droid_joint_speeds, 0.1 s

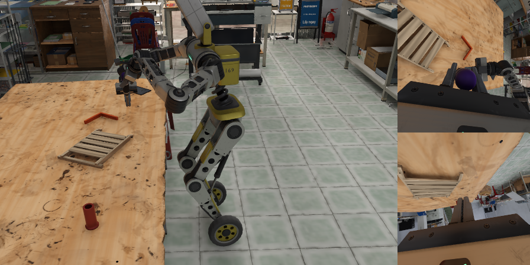R joints 64 42 -74 99 -73 52 -48, 448 -18 902, 0 79 -61, -100 0 0, 2. L joints 77 49 -57 121 79 -71 62, 459 83 1061, 46 -55 -70, -26 -84 48, 32. Torso joints 371. Base. Camera 433 1784 1664, -17 -87 -47, -98 20 -2

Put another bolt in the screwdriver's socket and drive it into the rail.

[0.05, -0.05, 0.00, -0.01, -0.02, 0.01, 0.07, 0.97, 0.00, 0.00, 0.00, 0.00, 0.00, 0.00, 0.00, 1.00, 0.000, 0.000, 0.000, 0.00]
